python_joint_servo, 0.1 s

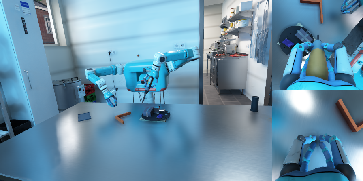R joints 77 62 -78 102 -73 57 -103, 473 -171 54, -2 46 -89, 87 -43 -24, 16, tips 0 -15 123, 15 0 123, 0 15 123, -14 0 123. L joints 104 63 -85 95 -56 68 -39, 496 146 224, 1 -43 -90, 3 -90 43, 27, tips 0 22 122, 19 0 122, 0 -18 122, -18 0 122. Torso joints 337. Base. Camera 1597 447 483, -91 -33 -24, -32 94 -9
right.servo_j([1.352, 1.090, -1.361, 1.777, -1.270, 0.997, -1.796])
right.gripper.move(0.016)
right.move_thumb(0.000, -0.015, 0.123)
right.move_index(0.015, 0.000, 0.123)
right.move_middle(0.000, 0.015, 0.123)
right.move_ring(-0.014, 0.000, 0.123)
left.servo_j([1.819, 1.096, -1.476, 1.658, -0.974, 1.189, -0.674])
left.gripper.move(0.027)
left.move_thumb(0.000, 0.022, 0.122)
left.move_index(0.019, 0.000, 0.122)
left.move_middle(0.000, -0.018, 0.122)
left.move_ring(-0.018, 0.000, 0.122)
torso.move(0.337)
base.move(0.000, 0.000, 0.000)

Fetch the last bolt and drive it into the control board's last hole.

right.servo_j([1.389, 1.112, -1.393, 1.699, -1.288, 1.093, -1.951])
right.move_index(0.014, 0.000, 0.123)
right.move_middle(0.000, 0.014, 0.123)
left.servo_j([1.847, 1.027, -1.505, 1.454, -1.001, 1.345, -0.781])
left.gripper.move(0.012)
left.move_thumb(0.000, -0.004, 0.107)
left.move_index(-0.023, -0.005, 0.079)
left.move_middle(0.001, 0.022, 0.087)
left.move_ring(0.021, -0.009, 0.091)
